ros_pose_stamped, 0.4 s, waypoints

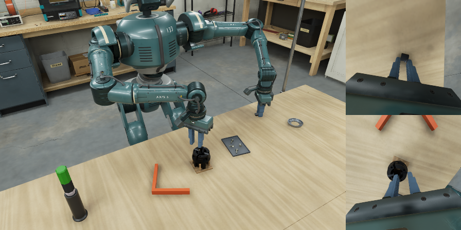R 505 -39 110, 1 0 -100, -87 -49 -1, 24. L 374 410 12, 0 0 -100, -88 48 0, 18. Base. Camera 1119 -418 721, -75 35 -56, 46 89 -5
right_pose: {position: {x: 0.5049, y: -0.0392, z: 0.1101}, orientation: {x: -0.864, y: 0.504, z: -0.003, w: 0.002}}
right_gripper: {position: 0.0239}
left_pose: {position: {x: 0.3735, y: 0.4098, z: 0.0120}, orientation: {x: 0.509, y: -0.861, z: 0.000, w: 0.000}}
left_gripper: {position: 0.0177}
base: {forward: 0.0000, left: 0.0000, turn_left: 0.000}

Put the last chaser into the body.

right_pose: {position: {x: 0.4919, y: -0.0595, z: 0.1339}, orientation: {x: -0.836, y: 0.544, z: 0.038, w: 0.059}}
right_gripper: {position: 0.0319}
left_pose: {position: {x: 0.3735, y: 0.4077, z: 0.0326}, orientation: {x: 0.509, y: -0.861, z: 0.000, w: 0.001}}
left_gripper: {position: 0.0087}
